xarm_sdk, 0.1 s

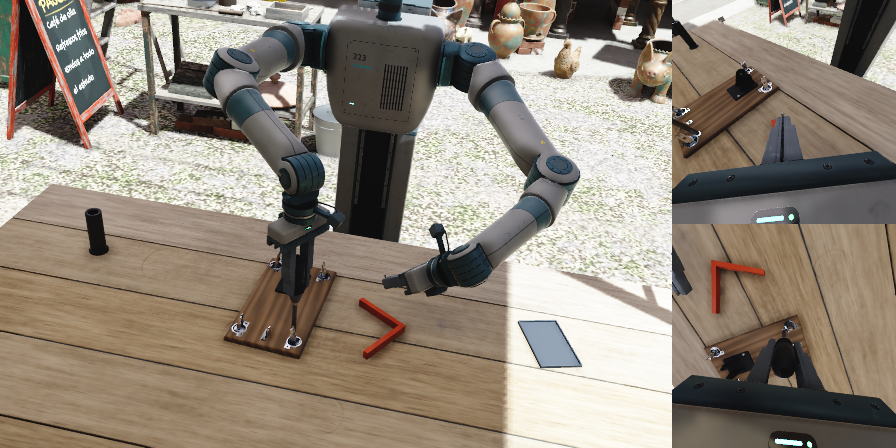R 749 -63 156, 1 1 -100, 85 -53 0, 33. L 600 123 89, -48 -58 -66, -76 65 -2, 2. Base. Camera 1760 149 982, -83 -12 -54, -19 98 8
right.set_servo_cartesian([749.3, -63.1, 156.5, 179.9, -0.5, 58.0])
right.set_gripper_position(217)
left.set_servo_cartesian([600.4, 122.7, 89.5, -178.5, -48.9, -131.4])
left.set_gripper_position(11)
base.move(0.0, 0.0, 0.0)

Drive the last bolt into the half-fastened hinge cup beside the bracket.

right.set_servo_cartesian([749.5, -63.1, 152.0, 179.9, -0.7, 58.0])
right.set_gripper_position(151)
left.set_servo_cartesian([601.9, 90.2, 92.6, -194.1, -52.4, -111.8])
left.set_gripper_position(0)
base.move(0.2, -0.1, 0.0)
